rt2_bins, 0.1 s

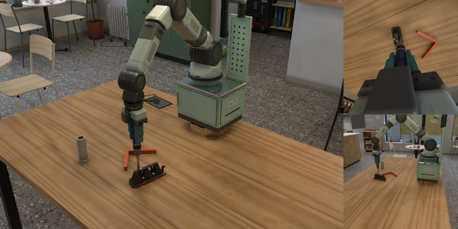R 519 62 192, -1 0 -100, -16 -99 0, 31. Camera 1294 986 883, -65 -62 -45, -69 73 -1

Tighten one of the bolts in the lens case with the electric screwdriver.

0 128 128 128 128 128 128 255
